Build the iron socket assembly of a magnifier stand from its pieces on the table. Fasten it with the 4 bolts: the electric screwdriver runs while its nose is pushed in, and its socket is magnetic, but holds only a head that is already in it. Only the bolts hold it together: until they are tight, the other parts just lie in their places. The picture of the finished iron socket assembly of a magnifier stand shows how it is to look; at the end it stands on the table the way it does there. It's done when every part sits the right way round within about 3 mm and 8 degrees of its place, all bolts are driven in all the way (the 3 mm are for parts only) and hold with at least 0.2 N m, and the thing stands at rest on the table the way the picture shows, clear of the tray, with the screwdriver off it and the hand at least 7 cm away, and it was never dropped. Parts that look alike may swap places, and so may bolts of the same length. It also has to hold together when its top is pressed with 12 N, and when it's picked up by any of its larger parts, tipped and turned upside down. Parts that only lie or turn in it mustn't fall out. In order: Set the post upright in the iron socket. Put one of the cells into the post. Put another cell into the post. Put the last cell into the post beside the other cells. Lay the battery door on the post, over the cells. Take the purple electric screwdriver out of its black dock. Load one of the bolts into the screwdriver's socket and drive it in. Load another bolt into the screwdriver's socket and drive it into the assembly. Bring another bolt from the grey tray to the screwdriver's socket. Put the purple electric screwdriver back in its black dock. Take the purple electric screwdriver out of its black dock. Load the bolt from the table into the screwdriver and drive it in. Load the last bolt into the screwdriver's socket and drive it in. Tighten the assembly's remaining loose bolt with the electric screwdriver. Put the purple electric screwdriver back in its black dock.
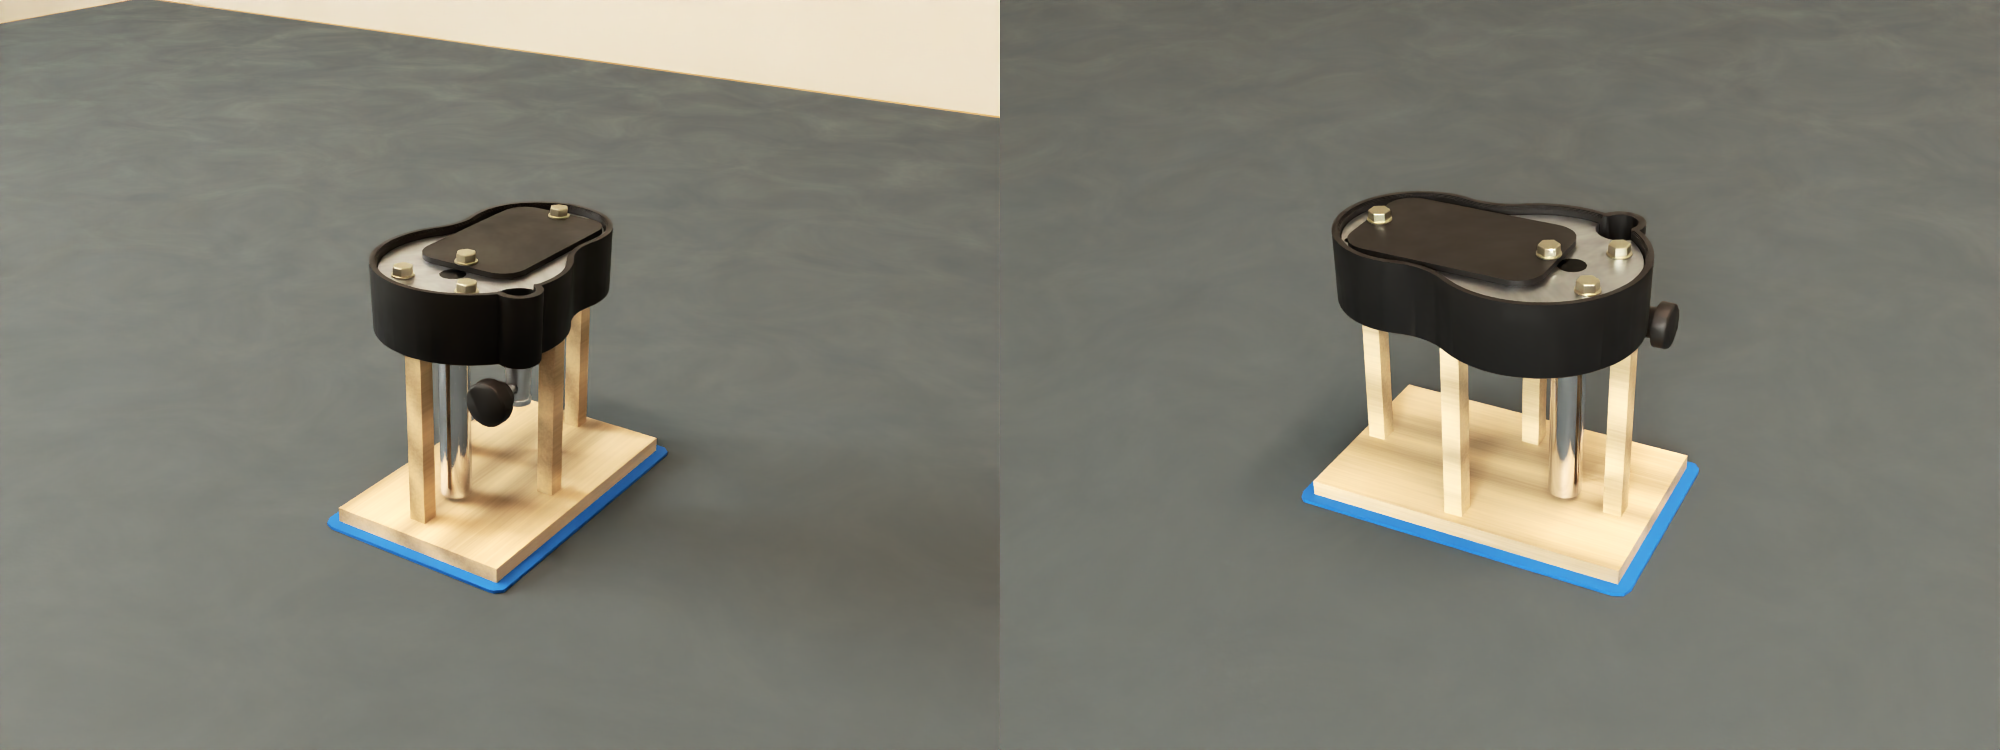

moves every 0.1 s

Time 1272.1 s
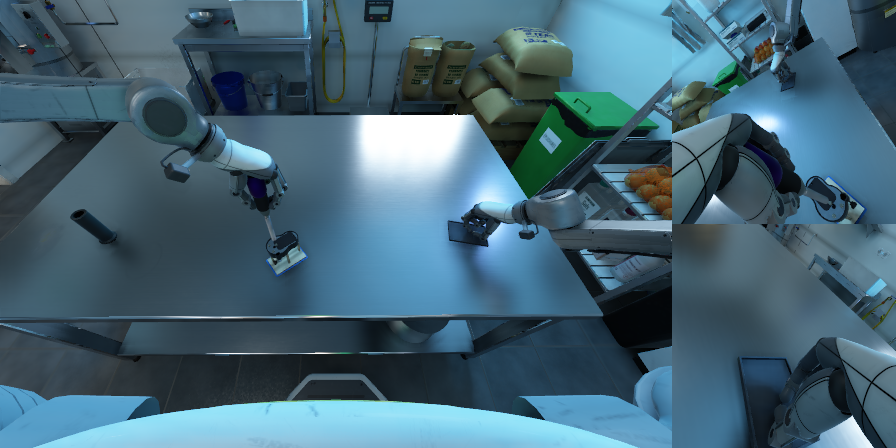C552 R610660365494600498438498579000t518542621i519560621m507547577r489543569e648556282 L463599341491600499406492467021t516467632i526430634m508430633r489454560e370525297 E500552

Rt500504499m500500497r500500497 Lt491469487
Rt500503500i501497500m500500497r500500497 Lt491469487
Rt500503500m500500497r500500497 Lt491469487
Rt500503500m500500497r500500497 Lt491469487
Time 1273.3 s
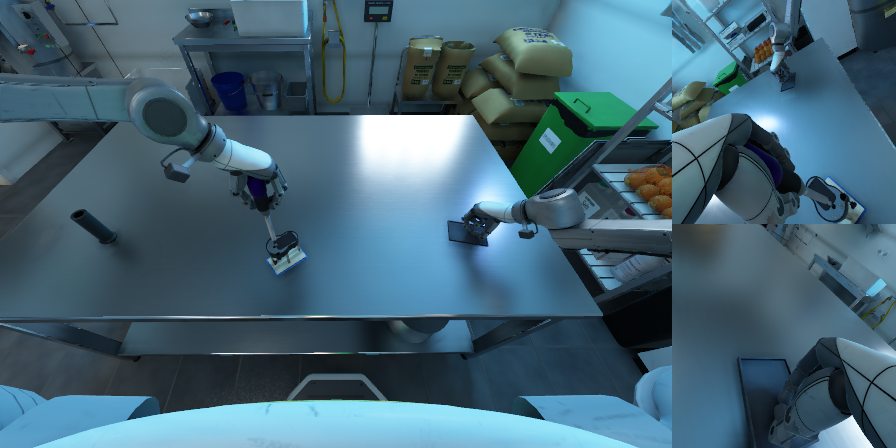C552 R610659366494600499438498579000t518543622i520558623m507546579r489543571e648556283 L463599341491600499406492466021t516467632i526430634m508430633r489454560e370525297 E500552

Rt501504501i500497501 Lt491469487
Rt500503499i500498499 Lt491469487
Rt501506498i501495498m500501498r500500498 Lt491469487
Rm500500497r500500497 Lt491469487
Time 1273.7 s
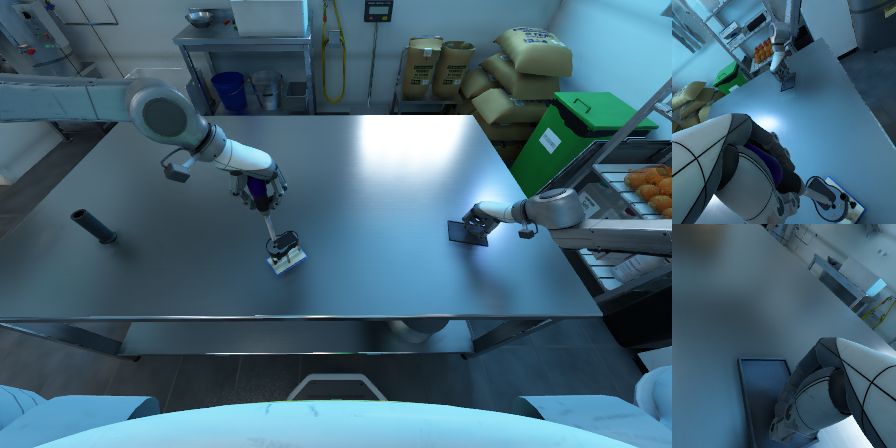C552 R610659366494600499438498579000t519545622i520556623m507547579r489544570e648556283 L463599341491600499406492466021t516467632i526430634m508430633r489454560e370525297 E500552

Rt500505498m500500496r500500497 Lt491469487
Rm500500497r500500497 Lt491469487
Rt501506498i501495498m500500497r500500497 Lt491469487
Rt501507497i501494497m500500497r500500497 Lt491469487
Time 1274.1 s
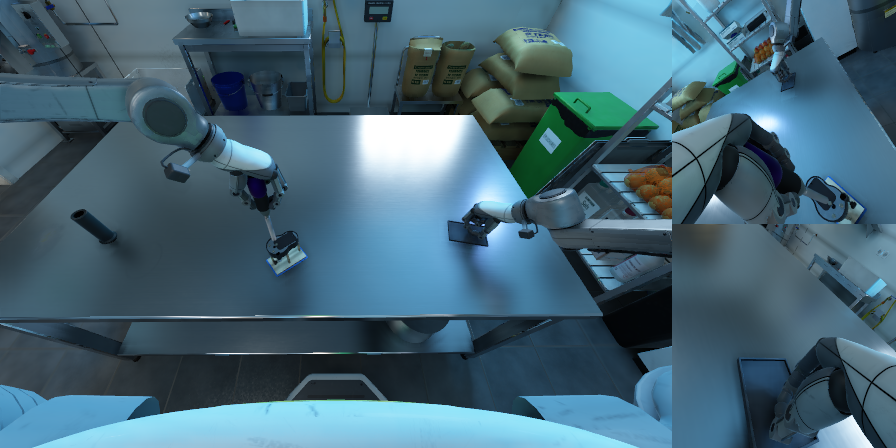C552 R610659366494600499438498579000t519545622i520556623m507547575r489544566e648556283 L463599341491600499406492466021t516467632i526430634m508430633r489454560e370525297 E500552

Rt501507497m500500497r500501497 Lt491469487
Rt501507497m500500497r500501497 Lt491469487
Rt501507497m500500497r500501497 Lt491469487
Rt501507497m500500497r500501497 Lt491469487
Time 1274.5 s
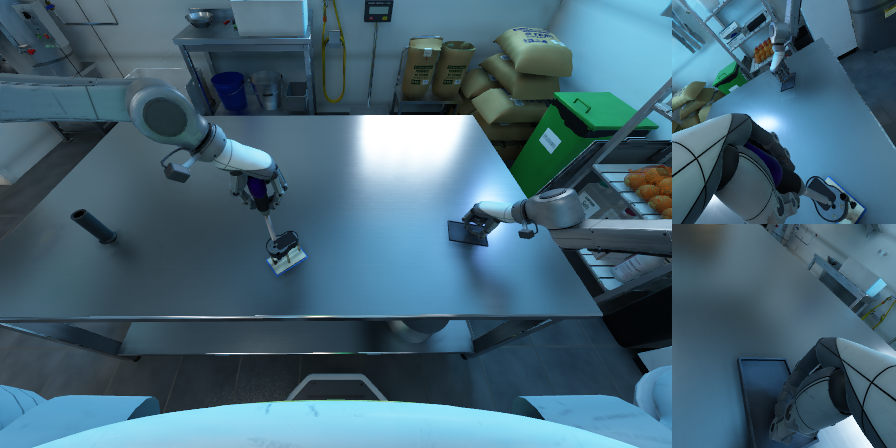C552 R610659366494600499438498579000t519545622i520556623m507547571r489545562e648556283 L463599341491600499406492466021t516467632i526430634m508430633r489454560e370525297 E500552

Rt501507497m500501497 Lt491469487
Rt501507497r500501498 Lt491469487
Rt501507497r500501499 Lt491469487
Rt501507497m500501499 Lt491469487
Rt501507497 L501498499t491469487
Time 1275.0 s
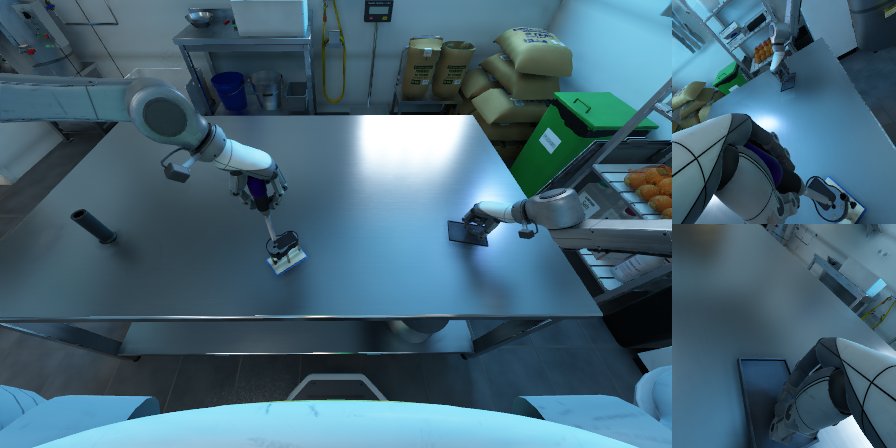C552 R610659366494600499438498579000t519545622i520556623m507548568r489546560e648556283 L463599341491600499406492466021t516467632i526430634m508430633r489454560e370525297 E500552

R499498499t501507497 L508495501498500499500t491469487
R498494497500499500500t501507497 L517491502496500498500t491469487
R495490493500496502500 L527486503494500497500t491469487
R490489486500492504500 L535483504492500496500t491469487
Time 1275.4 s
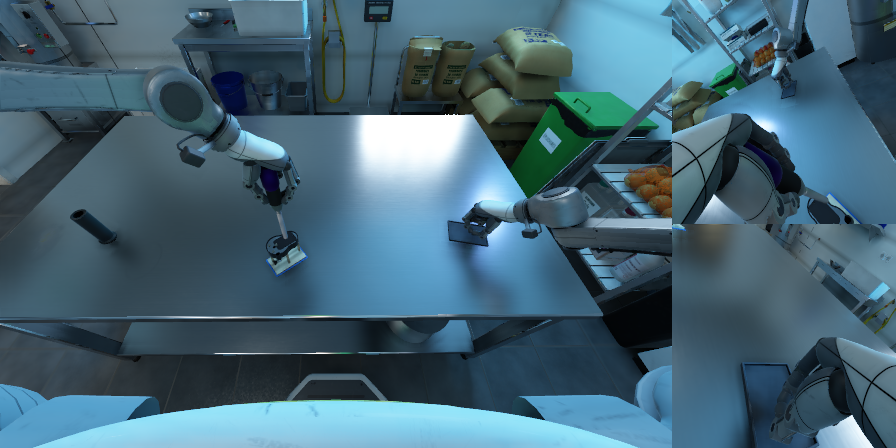C552 R608657363493600498435497576000t519545622i520556623m507549568r489546560e648554282 L472595342495600492406492467021t516467632i526430634m508430633r489454560e374525302 E500552

R484491479499488506500 L539481504491500495500t491469487
R481493474499485508500 L540481504491500495500t491469487
R479493472499483509500 L538480505491500495500t491469487
R478492471499483509500 L537481506491500495500t491469487
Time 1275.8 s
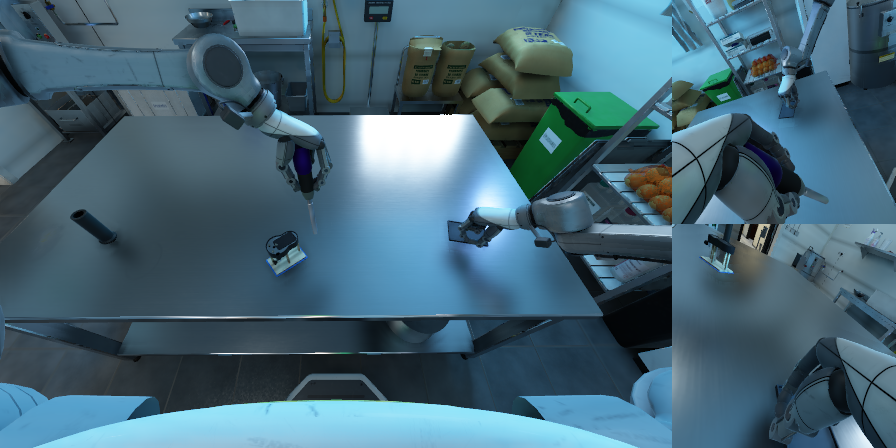C552 R599654353482598494421489560000t519545622i520556623m507549568r489546560e650555278 L490587345501597477405494468021t516467632i526430634m508430633r489454560e385526314 E500552

R478491471499483509500 L537481506491499495500t491469487
R478492473500483510500 L536482505492499495500t491469487
R478493473500483510500 L529485503494500495500t491469487
R477493473500484510500 L521489501495500496500t491469486
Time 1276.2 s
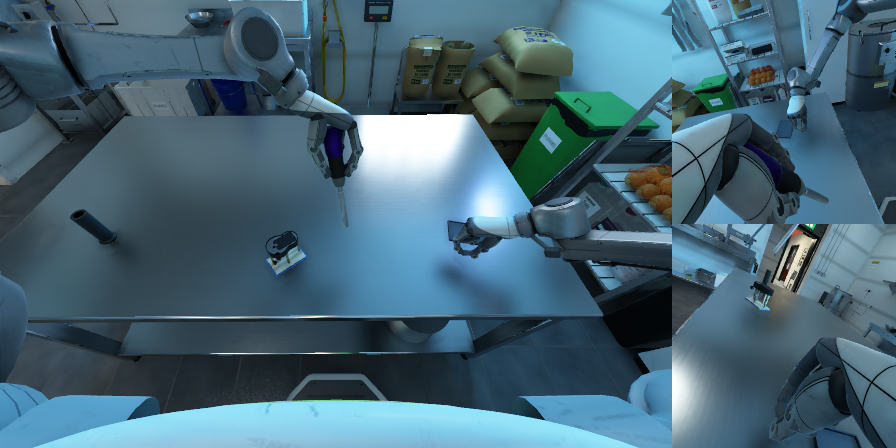C552 R590651341471595489410478538000t519545622i520556623m507549568r489546560e650556276 L504580346508594466405496469021t516467632i526430634m508430633r489454560e396528322 E500552

R477492475501484511500 L510494499t491469486
R476492477502484511500 L502497499t491469487
R476493478502484511500 Lt491469487
R477493480503484511500 Lt491469487
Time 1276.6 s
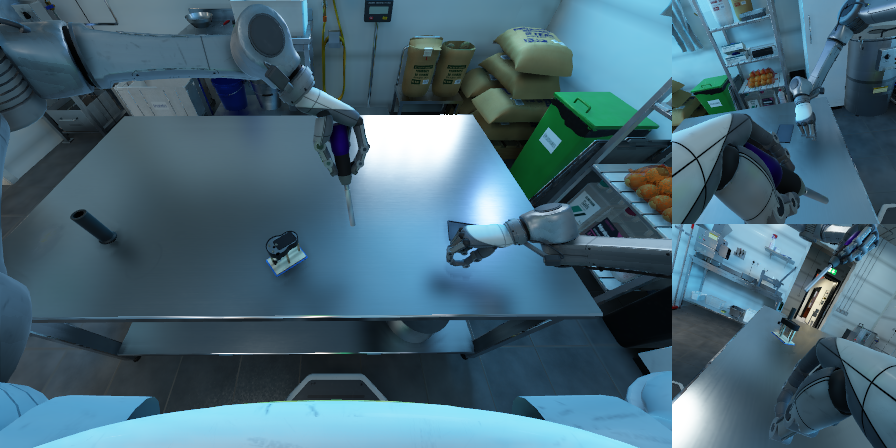C552 R581648332461591485409464519000t519545622i520556623m507549568r489546560e650559276 L506580347509593465405497468021t516467632i526430634m508430633r489454560e399528323 E500552

R478493481503484511500 Lt491469487
R477493482503485511500 Lt491469487
R477493483504485511500 Lt491469487
R477493485505485511500 Lt491469487
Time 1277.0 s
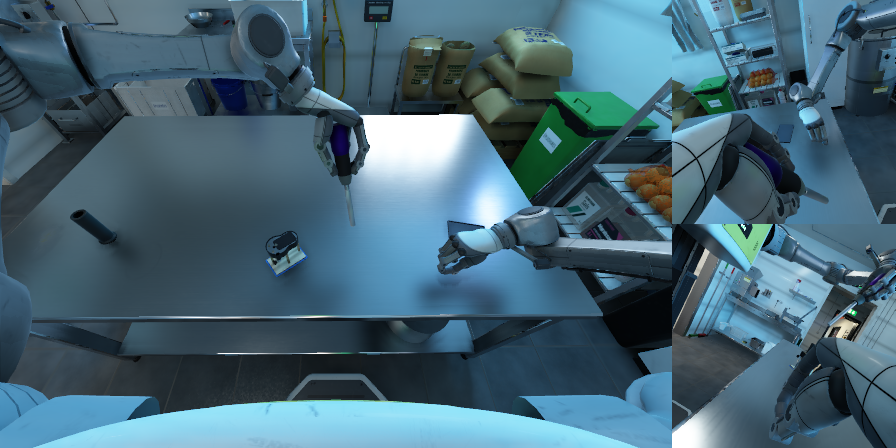C552 R570645323450584479415447492000t519545622i520556623m507549568r489546560e648564279 L506580347509593465405497468021t516467632i526430634m508430633r489454560e399529323 E500552

R477493486505486512500 Lt491469487
R477493488505486512500 Lt491469487
R477492490506486512500 Lt491469486
R477492492506487512500 Lt491469486
